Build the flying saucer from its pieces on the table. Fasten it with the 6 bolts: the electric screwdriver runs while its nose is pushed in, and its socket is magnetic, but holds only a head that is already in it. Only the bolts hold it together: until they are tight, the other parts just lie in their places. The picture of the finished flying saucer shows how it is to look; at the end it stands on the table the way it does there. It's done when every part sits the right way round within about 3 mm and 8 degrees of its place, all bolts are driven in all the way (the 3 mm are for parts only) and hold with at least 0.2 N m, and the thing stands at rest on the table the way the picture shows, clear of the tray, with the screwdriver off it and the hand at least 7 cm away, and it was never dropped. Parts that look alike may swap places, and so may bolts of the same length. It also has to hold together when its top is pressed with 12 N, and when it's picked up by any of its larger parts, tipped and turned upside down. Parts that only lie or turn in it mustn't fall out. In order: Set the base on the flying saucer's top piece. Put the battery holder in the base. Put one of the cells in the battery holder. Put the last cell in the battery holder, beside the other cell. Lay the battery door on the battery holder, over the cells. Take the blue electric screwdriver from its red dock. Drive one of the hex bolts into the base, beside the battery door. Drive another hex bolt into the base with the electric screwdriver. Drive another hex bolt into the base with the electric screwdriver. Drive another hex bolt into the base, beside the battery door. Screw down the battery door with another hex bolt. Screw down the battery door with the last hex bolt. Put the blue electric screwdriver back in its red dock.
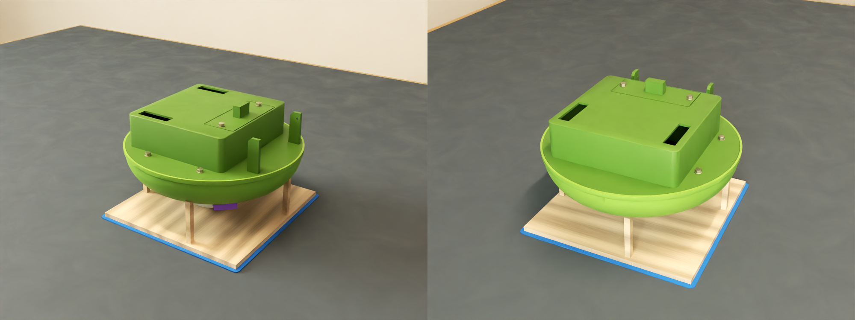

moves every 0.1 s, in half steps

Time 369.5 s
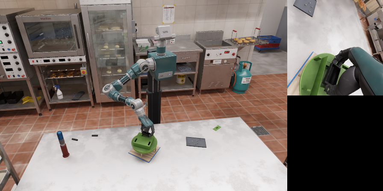C530 R496732517486598489584506446053t515511625i524580625m506580625r490543556l478542551e424685592

hold
hold
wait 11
Rt500510500
hold
Rt500511499
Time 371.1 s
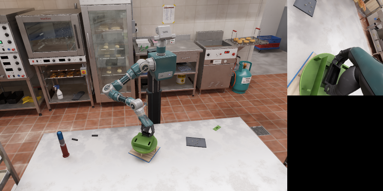C530 R496732517486598489584506446053t516511625i524580625m506579625r490543556l478542551e424685592

hold
hold
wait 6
Rt499510499
hold
Rt500511499
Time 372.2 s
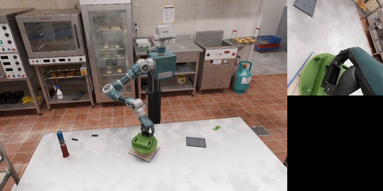C530 R496732517486598489584506446053t515511624i524580625m506579625r490543556l478542551e424685592

hold
hold
hold
hold
hold
hold
hold
hold
hold
hold
Rt501511499
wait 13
R503498503498498501500
R501498504498492501500
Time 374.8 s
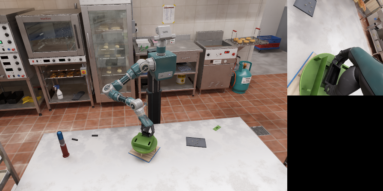C530 R496732517486598488584506446053t515511624i524580625m506580625r490543556l478542551e424685592

R498498504500484500500
R497500505500480500500
R495500504500478500500
R495500507500478500500
R495500504499480498500
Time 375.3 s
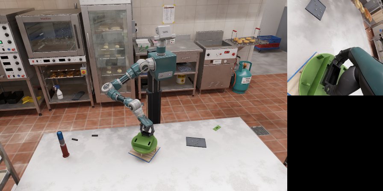C530 R495732518488598486592506462053t515511624i524580625m506580625r490543556l478542551e422682592

R498502504499486498500
R501504504
R501504504
R500506503
R500506503
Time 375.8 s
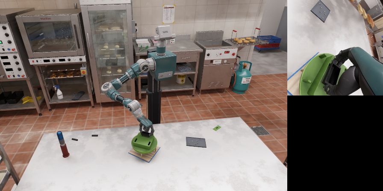C530 R494733518489598485594505467053t515511624i524580625m506580625r490543556l478542551e422682592

R501506502
R501504502
R501502502
R504502502
R506500501498500501500
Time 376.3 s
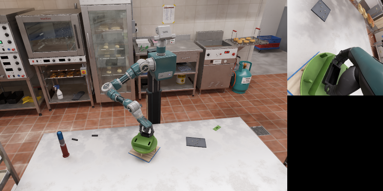C530 R494735518489598485594505467053t515511624i524580625m506580625r490543556l478542551e422682592

R506498501
R506498501
R504500502498500494500
R500502503497500490500
R497502505497500490500t500509499i500495499m500494499
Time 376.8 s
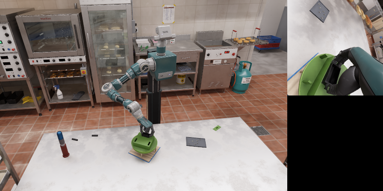C530 R495735518493598483594502467047t516515624i523578625m506577625r490543556l478542551e422683593

R501500507t500506500i500496500m500495500
R504498507t500504500i500497500m500496500r500499501l500500501
R504500507t500503500i500498500m500497500r500499502l500499502
R501500504509498498500t500503500i500499500m500498500r500499503l500499503
R500502500516498494500t500502500r500499503l500499503
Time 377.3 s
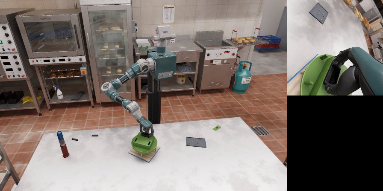C530 R495735519495599485595499467048t515514624i523577625m506576625r490542558l479541553e421683594

R499502498522500492500r500499504l500499503
R499502498522500492500t500502500i501500500
R499500498515500496500m500499500r500499503l500499502
R500500500506500498500
Rt500501500r500500502l500499502
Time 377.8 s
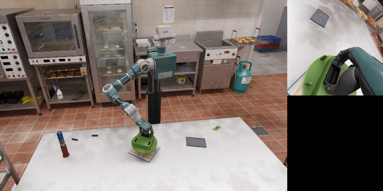C530 R494736518500600499595499467049t515513625i524577625m506577626r490541563l479540557e424684590

R501500502r500500501
Rm500499500l500501500
Rt500499500i500501500m500501500r500500499l500501499
Ri500502500
Rt500498500i500503500m500502500
Rt500497500i500503500m500503500
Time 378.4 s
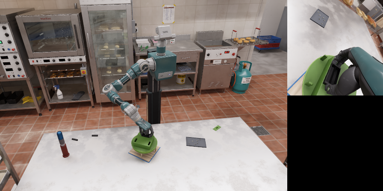C530 R494736518501600499595499467051t515513625i524579625m506578626r490541563l479540557e424685590

Rt500494500i500505500m500505500
Rt500494500i500505500m500505500
Rt500494500i500504500m500504500
Rt500496500i500503500
Rt500494500i500504500m500504500r500500501
Rt500493500i500506500m500504500r500500502l500499502
Rm500504500
Rt500492500i501507500m500504500r500500502
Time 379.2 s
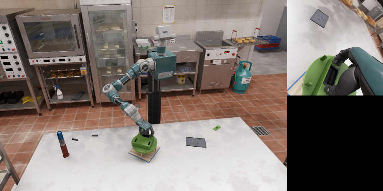C530 R494735518501600499595499467058t515510625i523583625m506585625r490541564l478539558e424685590

Rt500491499l500500501
R501498502t500490499i501508500m500504500
R500496503
R500496503t500489499i501509499
Rt500499500i500499500m500499500
Rt500505500i500496500m500498500
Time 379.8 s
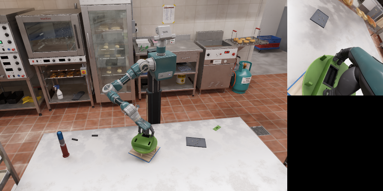C530 R494735518501600499595499467072t515502624i524590625m506588625r490541566l478539559e424684590

Rt500507500i499495500
Rt500505500
Ri500499500m500499500
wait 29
R501494507t500505500i500495500m500495500
R500486518500496500500t500506500
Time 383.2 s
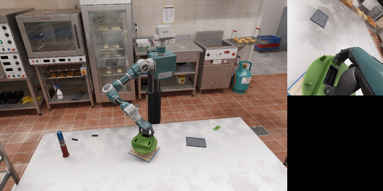C530 R494735518501600499595499467061t515509624i524585625m506585625r490541566l478539559e424684591

R494482534500490500500t500506500i500495500m500495500
R491492552501482502500t500505500i500495500m500495500
R490504557501478502500t500499500i500499500m500499500
R493516545501482502500t500504500i500498500m500498499
R494524528500488500500t500509500i499496500m500496499r500500497l501500497
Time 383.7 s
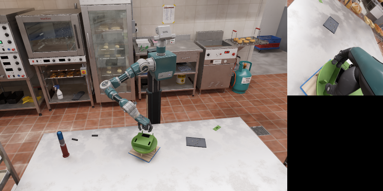C530 R492734529500600499598500481050t515514624i524579625m506579625r490541566l478539559e419678595

R497528513t500511499i499495500m500495499
R498524504t500509499i500495500m500495500r500500497
R500514503t500495500i500501500m500501501r500500502l500500502
Rr500500503l500500503
hold
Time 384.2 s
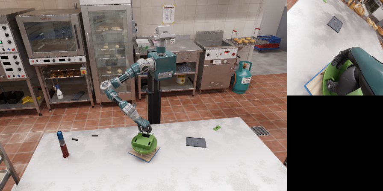C530 R491739530500600499599500483041t515519624i523576625m506576625r490541565l479539558e419680596

hold
hold
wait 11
R506498501
R510496500
R510496500
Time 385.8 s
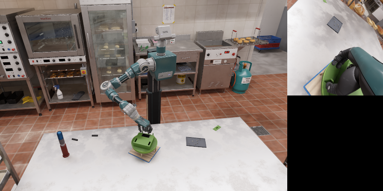C530 R492739530500600499599500483045t515517624i523577625m506577625r490541566l479539559e419681596

R511498501
R511500504
R512500505
R512498505
R512498505
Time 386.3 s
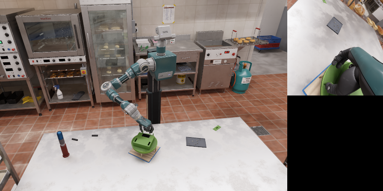C530 R495739530500600499599500483046t515516624i523577625m506577625r490541566l479539559e420682595

R511498504
R513500503
R513500503
R510500502
R507498502
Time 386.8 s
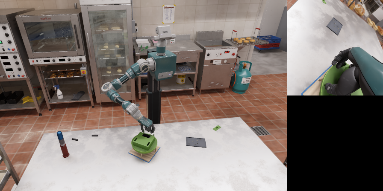C530 R497739530500600499599500483046t516515624i523577625m506577625r490541566l479539559e421683594

hold
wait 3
Rt499502501
hold
hold
Rt500501500
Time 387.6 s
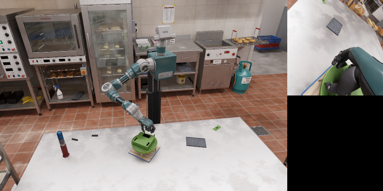C530 R497739531500600499599500483045t515517625i523577625m506577625r490541566l479539559e422683594

hold
Rt500500499
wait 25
R504500502
R507498502
R507498502
hold
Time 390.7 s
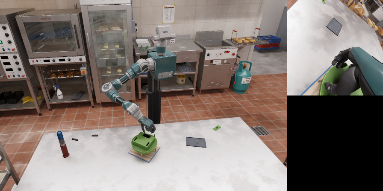C530 R498739530500600499599500483046t515516624i523577625m506577625r490541566l479539559e422684594

hold
hold
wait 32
R499496506
R492490509
R486478509
